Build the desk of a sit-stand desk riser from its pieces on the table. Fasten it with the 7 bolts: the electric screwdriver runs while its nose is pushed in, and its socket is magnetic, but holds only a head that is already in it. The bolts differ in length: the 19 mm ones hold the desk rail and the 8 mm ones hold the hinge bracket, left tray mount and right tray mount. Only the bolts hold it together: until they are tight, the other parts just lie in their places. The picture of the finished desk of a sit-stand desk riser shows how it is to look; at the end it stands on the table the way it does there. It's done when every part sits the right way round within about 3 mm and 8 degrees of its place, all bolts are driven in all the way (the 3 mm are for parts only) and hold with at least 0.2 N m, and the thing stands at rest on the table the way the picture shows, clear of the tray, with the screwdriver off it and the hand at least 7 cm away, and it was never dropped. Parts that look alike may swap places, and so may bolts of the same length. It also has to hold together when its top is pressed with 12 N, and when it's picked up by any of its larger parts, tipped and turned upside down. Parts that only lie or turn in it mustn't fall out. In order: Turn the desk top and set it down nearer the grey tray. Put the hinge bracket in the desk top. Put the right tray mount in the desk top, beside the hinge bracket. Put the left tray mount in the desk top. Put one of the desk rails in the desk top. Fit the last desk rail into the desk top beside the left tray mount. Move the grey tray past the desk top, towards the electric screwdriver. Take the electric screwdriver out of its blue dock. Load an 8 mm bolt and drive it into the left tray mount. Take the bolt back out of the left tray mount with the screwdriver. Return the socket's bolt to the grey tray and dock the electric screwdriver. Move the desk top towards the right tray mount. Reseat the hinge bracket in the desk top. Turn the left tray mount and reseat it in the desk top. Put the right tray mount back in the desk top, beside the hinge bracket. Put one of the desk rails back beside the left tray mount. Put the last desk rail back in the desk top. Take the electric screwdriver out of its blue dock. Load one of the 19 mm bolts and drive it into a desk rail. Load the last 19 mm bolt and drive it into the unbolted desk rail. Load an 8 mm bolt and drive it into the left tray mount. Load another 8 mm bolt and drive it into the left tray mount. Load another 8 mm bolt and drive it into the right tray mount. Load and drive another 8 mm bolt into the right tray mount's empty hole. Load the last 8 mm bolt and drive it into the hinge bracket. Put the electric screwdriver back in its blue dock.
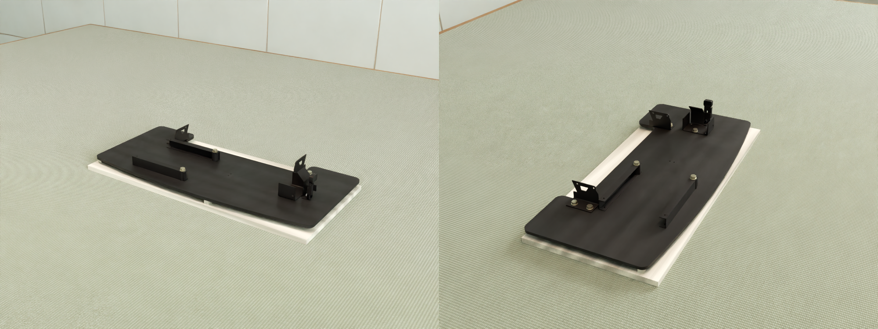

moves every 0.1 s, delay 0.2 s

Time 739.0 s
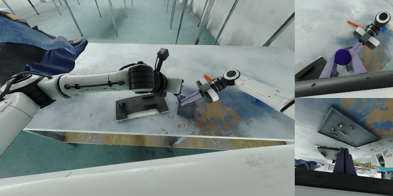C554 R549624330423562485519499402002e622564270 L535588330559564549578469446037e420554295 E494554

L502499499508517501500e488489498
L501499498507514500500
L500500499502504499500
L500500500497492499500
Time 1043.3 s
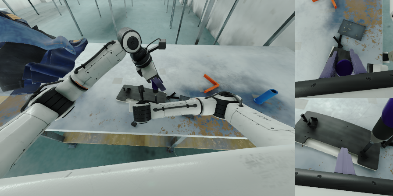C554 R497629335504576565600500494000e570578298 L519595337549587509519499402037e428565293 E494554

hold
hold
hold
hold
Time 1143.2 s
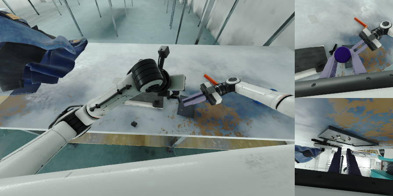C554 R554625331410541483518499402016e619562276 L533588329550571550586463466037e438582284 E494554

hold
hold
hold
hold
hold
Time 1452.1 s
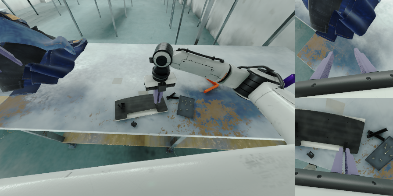C554 R513613327501600500598499521008e583558304 L341572349470588536575499566066e372546259 E494554

R487504488500470500500
R486504488500469500505
R485505488500468500500
R485505488500468500506
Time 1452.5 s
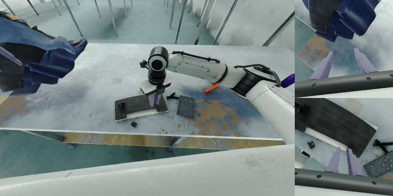C554 R508615323501600500584499554022e580557306 L341572349470588536575499566066e372546259 E494554

R485505489500469500500
R485505488500469500505
R485505488500468501500
R486504488500468501505
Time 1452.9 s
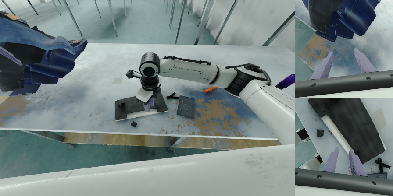C554 R501617318501600500549499587033e575557307 L341572349470588536575499566066e372546259 E494554

R486504488500469500500e488495503
R485504488500469500500
R485504488500468500500
R485504488500468500500
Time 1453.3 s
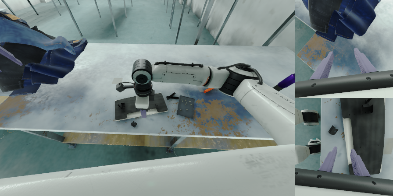C554 R495619313500600501502499600043e569556308 L341572349470588536575499566066e372546259 E494554

R485503488500469500500
R486503488500469500500
R487504489500469500500
R487504489500470501500
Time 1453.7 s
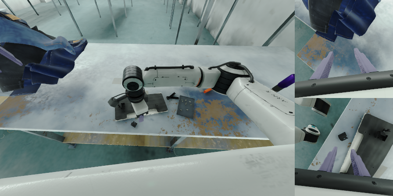C554 R489621308500600501460499592043e563556309 L341572349470588536575499566066e372546259 E494554

R489504491500475501500
R492503493500482500500
R495502496500489500500
hold
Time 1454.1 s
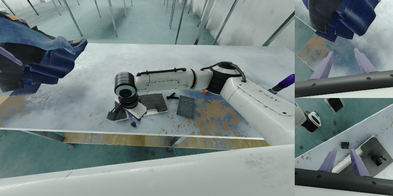C554 R482622302499600500421499561043e557555309 L341572349470588536575499566066e372546259 E494554

hold
hold
hold
hold
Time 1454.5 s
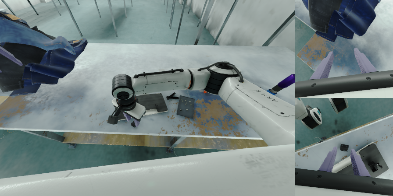C554 R481623301499600500415499553043e556555309 L341572349470588536575499566066e372546259 E494554

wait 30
R500500500500500500503
R500506500
R499514501
R499516501500500500496
R500514499
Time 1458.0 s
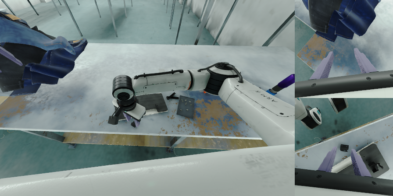C554 R481624302499600500415499553046e556556309 L341572349470588536575499566066e372546259 E494554

R500512499
R500510500
R500508500
R500506500
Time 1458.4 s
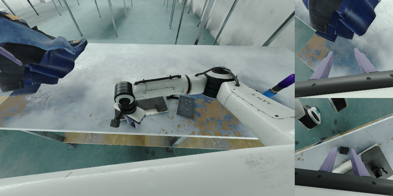C554 R481631302499600500415499553042e556559308 L341572349470588536575499566066e372546259 E494554

R500504500
hold
hold
R500500500500501500460
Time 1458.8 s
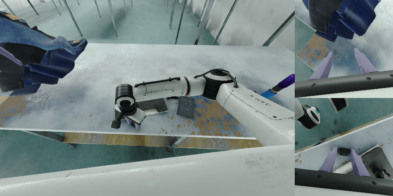C554 R481633302499600500415499553042e556560307 L341572349470588536575499566066e372546259 E494554

R500500500500501500460
R500500500500500500460
R500500500500500500469
hold
hold
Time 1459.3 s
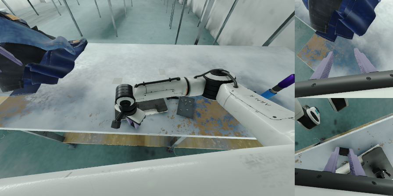C554 R481633302499600500416499554029e556560307 L341572349470588536575499566066e372546259 E494554

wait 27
R500499500 L501500500500500500503
R500491500 L508502498499496497500
R500481501500499500500 L518505494497490493496
R501474504503494502500 L531508491495484489500
R501472508506487504500e511480506 L542511489494479485491
R502479512510479507500 L548512488493477483500
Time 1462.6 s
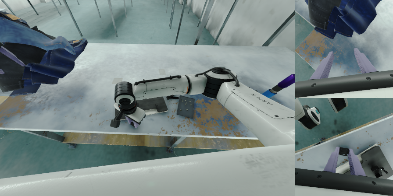C554 R481631302499600501416499554029e556559308 L344573348471590533572497570066e373547260 E494554

R502489515513474509500 L549513487492476483488e507498512
R502494516515472510500 L550513488492475483500e502493506
R501495516515472510500 L550512487492475482500e501494502
R501495516515472510500 L550512488493476481500e500496500
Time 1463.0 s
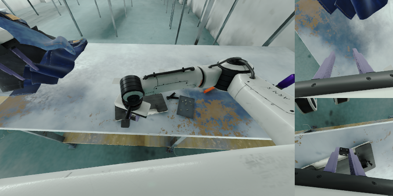C554 R482620306487598514405484525029e564552310 L365578342486598515540492591057e377547266 E494554

R501495516516471509500 L550512490493476482495e498496497
R502494515516471510500 L551512492493475482500e496497495
R502493514515471510500 L551510492493475481500e494498492
R502493513515471510500 L551510491493475481500
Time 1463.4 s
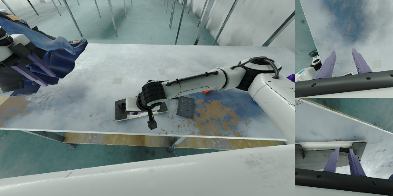C554 R482619313465590526407470477029e580550307 L387585337509600503502497600052e377547266 E494554

R502494513515472510500 L551510491493475481495e494512487
R502494512515471510500 L551509492493475481500
R502494510514471510500 L550507493493476482497
R501494508512478508500 L540505495495481485500
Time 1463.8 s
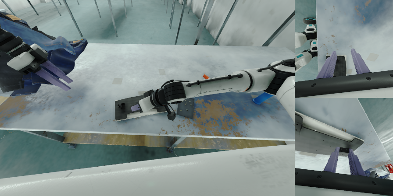C554 R484616319440577524432468434029e597548301 L409589333535594500465512593047e374549262 E494554

R500495505508485505500e497471504 L526504497497487489500
R500497504506489503500e486461509 L518503498498490492500
R498498506506491504500e470447513 L517504498498491493500e497506493
R501499505506491503500e462447512 L518505498497492494500
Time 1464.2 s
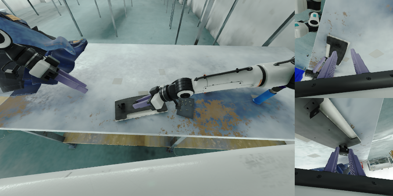C554 R484614322425565514462476411029e601539299 L426592331553585505445529578044e372554256 E494554

R504498505505490502500e469462505 L517504498497492494500e496509495
R503496503504490502500 L516499498498492494500
R502498500504491502500e492495502 L514500498499493495500
R500499502505492503500 L513503499498493495500
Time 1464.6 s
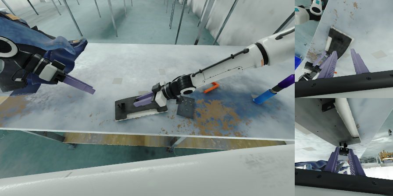C554 R485612325421560508477482404029e588518304 L434593330560580509438538569044e371555253 E494554

R501500502504492503500e502506501 L514503499498493495500
R501499502504492503500 L514502498498494495500
R501498502504493503500 L515501498499494495500e495491494
R501499502504493503500e500504501 L515501498499494495500e491473494
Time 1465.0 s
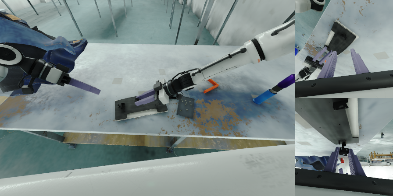C554 R486612326418557501491488401029e586517304 L440594329564575514434545560044e370556250 E494554

R501498502504492503500 L514501498498494495500e491464496
R501498502504492503500e499505501 L512502498498493495500e493465497
R501498502504492502500 L511502499498492495500e496469498
R501498502504492502500e501506501 L511502499498493495500e498473499
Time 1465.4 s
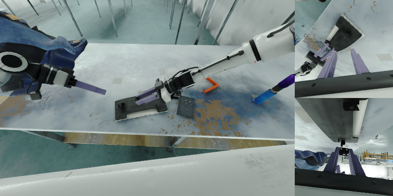C554 R486611327415553495503494400029e585519305 L447594328568571518433551553044e367547248 E494554

R501498502505492503500 L512503498498494495500e500476501
R502499502504493503500e502509501 L512503498498493495500e501480502
R502498503504493503500 L512503498498493496500e502482503
R502499503506490504500e500512501 L517504497497491494500e503484504
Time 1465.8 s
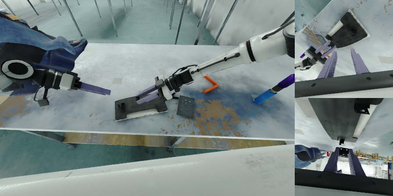C554 R487611328415551487515501401029e585522306 L452596328571566524431558544044e366536248 E494554

R503495505509483506500e499518503 L529504496495486489500
R506497505510479507500e497525504 L536506496494481486500
R506498506509482506500e496523503 L540507496494477485500
R504499505507487504500 L541507496494476484500
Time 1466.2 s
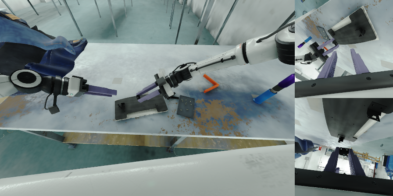C554 R488609329414548480528510405029e585526307 L458596327573561530432565533044e368526251 E494554

R503500503504493502500e498510501 L537509497494480486500
L532510501496486490500
L523508505498492494500
L514506507
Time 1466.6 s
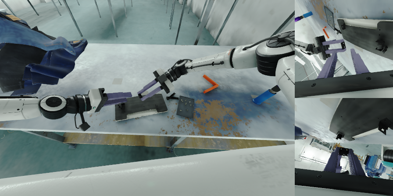C554 R490609332418545464550524417029e583535308 L478601325572547551444583501044e372530260 E494554

L506504505
L502501502
hold
hold
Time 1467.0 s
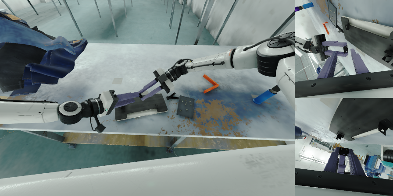C554 R490609332418545464550525417029e583535308 L485603327570545555449586496044e376536267 E494554

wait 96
L501500501500500500469
L502501502499501500500
L503503503498501500466
L504503504498501500500
L505503504499501500500
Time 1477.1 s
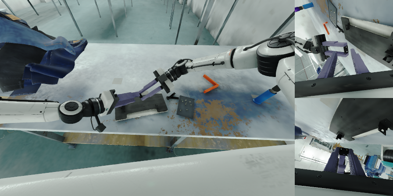C554 R490609332418545464550525417029e583535308 L485604327571545555449586496044e376536267 E494554

L506504505
L507505505
L507504506
L506504505
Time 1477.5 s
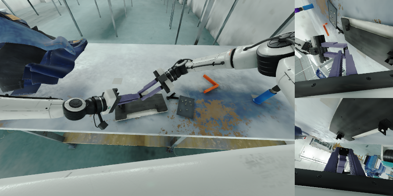C554 R490609332418545464550525417029e583535308 L487605329571546553449586495010e378537270 E494554

L505504505
L505503505
L504502504
L502502502
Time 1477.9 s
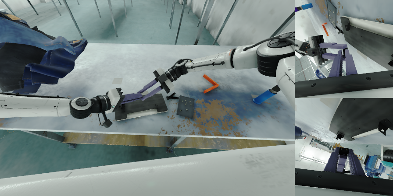C554 R490609332418545464550525417029e583535308 L490607331571546553449586495010e381539273 E494554

L501501501
hold
hold
L500500499500500500490
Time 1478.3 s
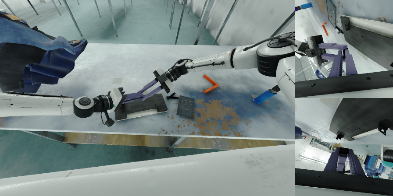C554 R490609332418545464550525417029e583535308 L491608333571546553449586495010e382540274 E494554

hold
L500500500
hold
hold
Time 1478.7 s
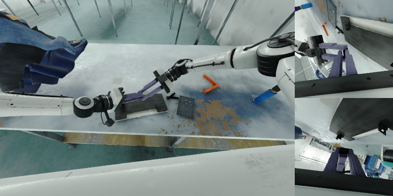C554 R490609332418545464550525417029e583535308 L491608333571546553449586495010e382540274 E494554

R499500500501500500500
L500500500499500500500
hold
R500500500
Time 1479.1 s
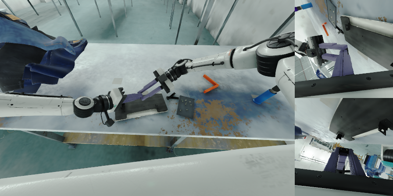C554 R490609332418544464550524417029e583535308 L491608333571546553449586495000e382540274 E494554

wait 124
R500500500501500500515
R500500500501500500507
hold
hold
R501499501
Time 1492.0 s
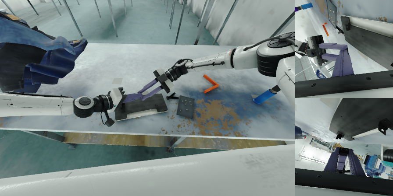C554 R490608332418544464550525417031e583535308 L491608333572546553449586495000e382540274 E494554

R507496503
R515492506e513502496
R522489508e519505493
R527487509e522506491
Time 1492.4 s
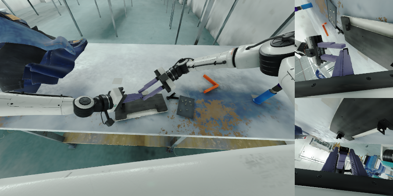C554 R492608332418545464550525417036e584534307 L491608333572546553449586495000e382539274 E494554

R532483508 L501498500503502501500
R537480506 L504495500506504502500
R531484504 L508492499511508504500
R521490503 L511490498516511506500
